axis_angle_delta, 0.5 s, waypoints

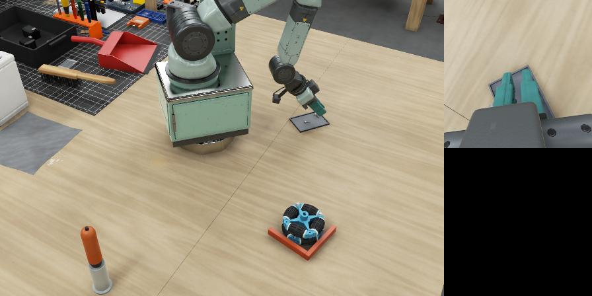R 37 392 55, 10 64 -76, 99 -16 -1, 13. Camera 1254 -290 1082, -72 20 -66, 27 96 0

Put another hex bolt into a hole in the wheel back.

position: -0.4 -4.3 0.0; rotation: -0.98 0.17 -0.07 7.6
